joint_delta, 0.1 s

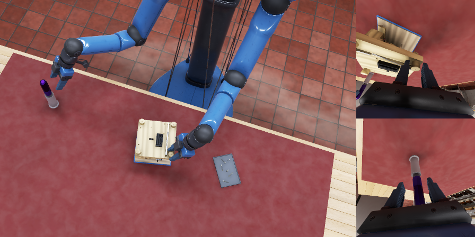R joints 39 20 100 -3 -90 6, 510 -576 180, 35 -35 -87, 71 71 0, 58. L joints -12 31 74 23 -86 -48, 655 8 142, 22 -44 -87, 89 46 0, 32. Torso joints 675. Base. Camera 1170 51 1660, -41 -4 -91, -29 95 9

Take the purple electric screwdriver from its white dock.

L500500499500501500500 B500500500
